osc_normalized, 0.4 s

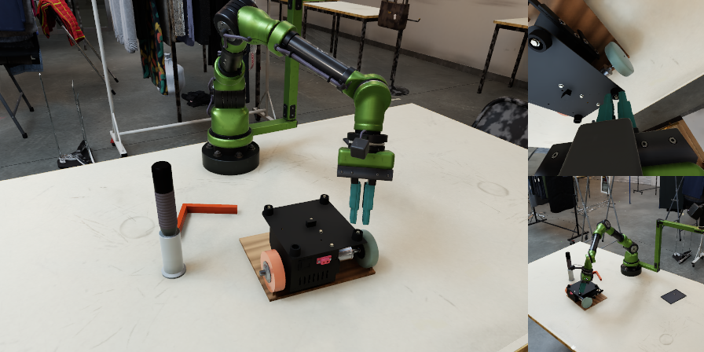R 540 22 133, 28 -19 -94, 62 78 3, 11. Camera 999 -427 557, -77 42 -49, 47 88 2

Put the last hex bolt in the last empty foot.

[-0.028, 0.125, 0.113, -0.251, -0.112, 0.263, 0.77]
